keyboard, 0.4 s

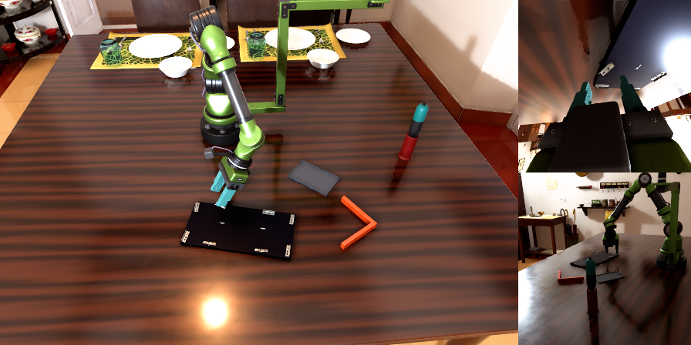R -121 811 728, -46 87 -17, 34 0 -94, 54. Camera 865, 0 70 71, 100 0 0

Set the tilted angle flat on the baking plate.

> d1 f5 s4 k5 q31 j7
